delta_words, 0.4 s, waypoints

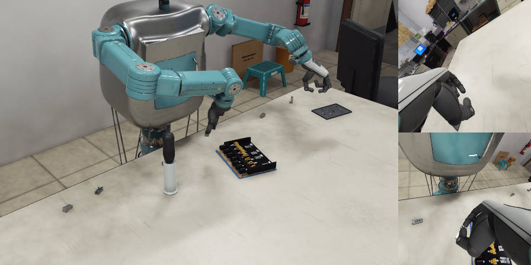R 29 714 1290, -31 89 -32, 8 36 93, 0, tips 18 37 106, 19 56 108, 7 45 63. L 449 662 1528, 0 100 0, -99 0 14, 7, tips 18 -32 106, 18 -63 108, 6 -44 75. Base. Camera 823, 0 48 88, 100 0 0

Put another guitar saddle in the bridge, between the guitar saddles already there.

R right 83 down 18 away 27 tipnear 2 cw 30 tipleft 1t500505498i501494497m500500500 L right 0 tipaway 0 open 1t500500500i500500500m500500500 B500500500
